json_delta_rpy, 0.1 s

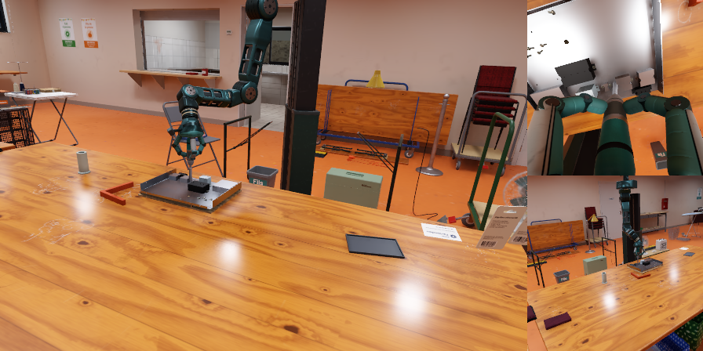R 357 229 116, 3 -3 -100, 27 -96 4, 24, tips 0 -21 134, 18 10 134, -17 10 133. Base. Camera 231 1474 494, -12 -93 -34, -99 11 5

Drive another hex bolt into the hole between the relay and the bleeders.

{"arm": {"position": {"x": -0.3, "y": 0.2, "z": -0.5}, "rotation": {"roll": 0.0, "pitch": -0.1, "yaw": 0.0}, "grip": 0.06}}
